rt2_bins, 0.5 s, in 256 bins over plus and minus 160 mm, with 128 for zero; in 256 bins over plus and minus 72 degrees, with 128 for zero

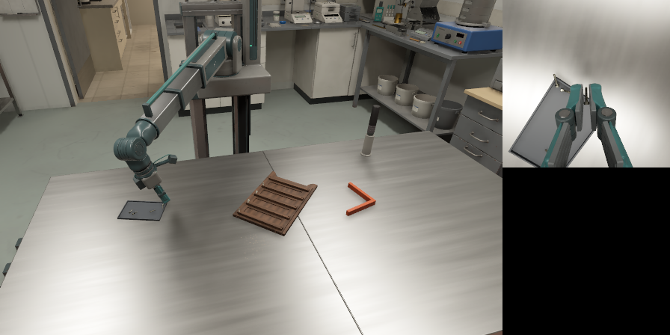R 678 -317 65, -11 31 -95, 95 32 0, 6. Base. Camera 1616 -243 773, -81 20 -55, 24 97 0

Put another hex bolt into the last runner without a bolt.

0 105 219 142 102 117 141 254 128 128 128
